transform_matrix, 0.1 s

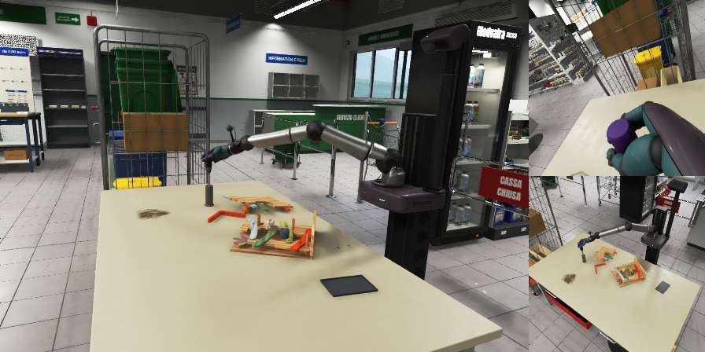R 771 -524 246, 88 2 -48, 0 -100 -5, 4, tips 15 40 122, 23 59 124, 6 58 124, -10 43 57, -22 41 51. Base. Camera 1198 1263 573, -38 -90 -22, -92 38 3
matrix: 0.476 -0.005 0.879 0.771 -0.044 -0.999 0.018 -0.524 0.878 -0.047 -0.476 0.246; gripper: 0.004; thumb: 0.015 0.040 0.122; index: 0.023 0.059 0.124; middle: 0.006 0.058 0.124; ring: -0.010 0.043 0.057; little: -0.022 0.041 0.051
base: 0.000 0.000 0.000

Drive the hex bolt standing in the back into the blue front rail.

matrix: 0.479 -0.006 0.878 0.772 -0.043 -0.999 0.017 -0.524 0.877 -0.046 -0.478 0.281; gripper: 0.000; thumb: 0.016 0.046 0.121; index: 0.023 0.055 0.123; middle: 0.006 0.054 0.123; ring: -0.010 0.043 0.056; little: -0.021 0.041 0.051
